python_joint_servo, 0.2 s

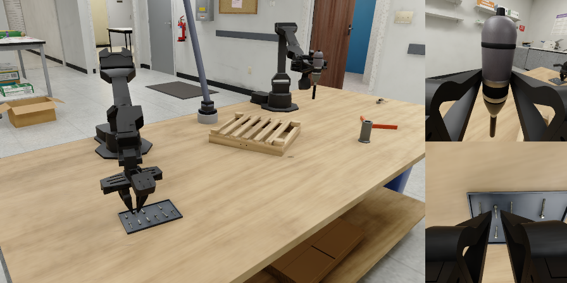R joints -22 32 83 0 66 -14, 506 -652 23, 0 0 -100, 14 99 0, 12. L joints 35 -9 127 2 -28 -2, 453 194 297, 82 -57 1, -57 -82 0, 35. Camera 1199 -961 512, -71 59 -37, 64 77 0
right.servo_j([-0.386, 0.556, 1.443, -0.002, 1.146, -0.245])
right.gripper.move(0.012)
left.servo_j([0.619, -0.163, 2.214, 0.036, -0.489, -0.033])
left.gripper.move(0.035)

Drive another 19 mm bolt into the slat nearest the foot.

right.servo_j([-0.386, 0.560, 1.443, -0.002, 1.138, -0.249])
left.gripper.move(0.025)
